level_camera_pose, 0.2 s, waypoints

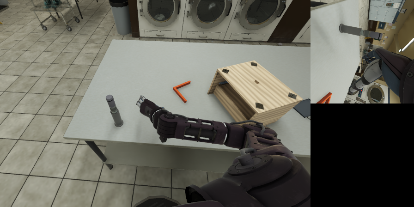R -17 515 395, 22 57 79, -96 -3 29, 81, tips 13 -10 103, 17 90 104, 4 90 105, -11 90 103, -24 88 86. Base. Head -26 51. Camera 688, 0 78 62, 100 0 0
R496629349522557579404497529081t500500500i500500500m500500500r500500500l500500500 B500500500 E500500

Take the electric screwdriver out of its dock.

R484631344513544589401499515081t501500500 E501500
